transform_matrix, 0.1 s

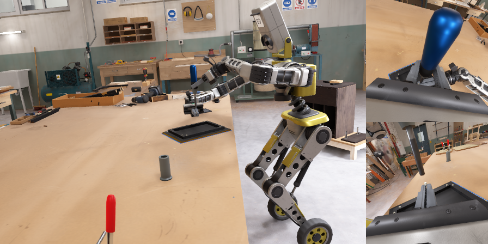R 528 -31 101, 8 99 -12, 100 -8 0, 2. L 527 -28 258, 78 -38 -50, -43 -90 0, 34. Base. Camera 937 1622 521, -19 -95 -26, -97 22 -8
right matrix: 0.009 0.996 0.083 0.528 0.120 -0.084 0.989 -0.031 0.993 0.001 -0.120 0.101; gripper: 0.002
left matrix: 0.451 -0.432 0.781 0.527 -0.213 -0.902 -0.375 -0.028 0.867 0.003 -0.499 0.258; gripper: 0.034
base: 0.000 0.000 0.000

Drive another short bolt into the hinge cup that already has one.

right matrix: 0.008 0.996 0.084 0.528 0.120 -0.084 0.989 -0.031 0.993 0.002 -0.120 0.102; gripper: 0.004
left matrix: 0.453 -0.426 0.783 0.525 -0.210 -0.905 -0.371 -0.027 0.866 0.003 -0.500 0.257; gripper: 0.024
